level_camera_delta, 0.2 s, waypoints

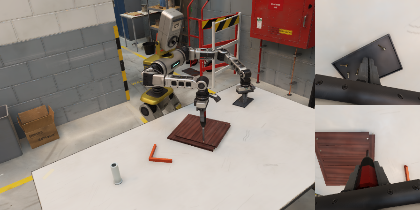R 169 790 1232, 0 100 0, -34 0 -94, 32. L 533 967 1682, 0 100 -3, -99 0 -13, 2. Base. Camera 982, -5 49 87, 99 11 0

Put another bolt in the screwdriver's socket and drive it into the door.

R499499499500500500468 L500501501500500500499
